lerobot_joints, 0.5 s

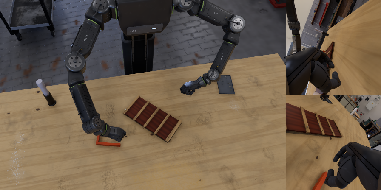R joints 71 35 -99 49 133 -57 -89, 584 -227 77, 0 0 -100, 12 99 0, 12, tips 14 22 90, 14 56 92, 5 36 62, -8 34 55, -18 33 50. L joints 43 67 -86 100 -38 36 48, 375 203 46, 29 -35 -89, 27 92 -27, 4, tips 15 -27 90, 15 -51 92, 6 -36 62, -8 -34 55, -18 -32 50. Torso joints 768. Base. Camera 1077 -192 1200, -54 11 -84, 18 98 1
{"right_j1.pos": 71.4, "right_j2.pos": 35.4, "right_j3.pos": -99.3, "right_j4.pos": 49.4, "right_j5.pos": 132.9, "right_j6.pos": -57.2, "right_j7.pos": -89.2, "right_grip.pos": 15, "right_thumb_x.pos": 13.9, "right_thumb_y.pos": 22.1, "right_thumb_z.pos": 90.3, "right_index_x.pos": 14.3, "right_index_y.pos": 56.5, "right_index_z.pos": 91.6, "right_middle_x.pos": 5.4, "right_middle_y.pos": 36.4, "right_middle_z.pos": 62.3, "right_ring_x.pos": -8.3, "right_ring_y.pos": 33.6, "right_ring_z.pos": 55.4, "right_little_x.pos": -17.9, "right_little_y.pos": 32.9, "right_little_z.pos": 50.3, "left_j1.pos": 42.5, "left_j2.pos": 67.4, "left_j3.pos": -86.4, "left_j4.pos": 99.8, "left_j5.pos": -38.0, "left_j6.pos": 36.1, "left_j7.pos": 47.8, "left_grip.pos": 5, "left_thumb_x.pos": 14.7, "left_thumb_y.pos": -27.3, "left_thumb_z.pos": 90.3, "left_index_x.pos": 14.9, "left_index_y.pos": -51.4, "left_index_z.pos": 91.8, "left_middle_x.pos": 5.6, "left_middle_y.pos": -36.2, "left_middle_z.pos": 62.1, "left_ring_x.pos": -8.0, "left_ring_y.pos": -33.8, "left_ring_z.pos": 55.2, "left_little_x.pos": -17.9, "left_little_y.pos": -32.4, "left_little_z.pos": 50.3, "t1.pos": 767.7, "forward.pos": 0.0, "left.pos": 0.0, "turn_left.pos": 0.0}

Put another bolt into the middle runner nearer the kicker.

{"right_j1.pos": 71.4, "right_j2.pos": 35.4, "right_j3.pos": -99.4, "right_j4.pos": 49.4, "right_j5.pos": 132.9, "right_j6.pos": -57.2, "right_j7.pos": -89.1, "right_grip.pos": 15, "right_thumb_x.pos": 13.8, "right_thumb_y.pos": 21.8, "right_thumb_z.pos": 90.1, "right_index_x.pos": 14.9, "right_index_y.pos": 57.3, "right_index_z.pos": 91.6, "right_middle_x.pos": 5.4, "right_middle_y.pos": 36.4, "right_middle_z.pos": 62.4, "right_ring_x.pos": -8.3, "right_ring_y.pos": 33.6, "right_ring_z.pos": 55.4, "right_little_x.pos": -17.8, "right_little_y.pos": 32.9, "right_little_z.pos": 50.3, "left_j1.pos": 41.7, "left_j2.pos": 78.5, "left_j3.pos": -87.6, "left_j4.pos": 93.9, "left_j5.pos": -32.8, "left_j6.pos": 43.7, "left_j7.pos": 58.9, "left_grip.pos": 5, "left_thumb_x.pos": 14.8, "left_thumb_y.pos": -26.9, "left_thumb_z.pos": 90.3, "left_index_x.pos": 14.9, "left_index_y.pos": -51.4, "left_index_z.pos": 91.7, "left_middle_x.pos": 5.6, "left_middle_y.pos": -36.3, "left_middle_z.pos": 62.2, "left_ring_x.pos": -8.0, "left_ring_y.pos": -33.8, "left_ring_z.pos": 55.3, "left_little_x.pos": -17.8, "left_little_y.pos": -32.3, "left_little_z.pos": 50.4, "t1.pos": 767.7, "forward.pos": 0.0, "left.pos": -0.1, "turn_left.pos": 0.0}
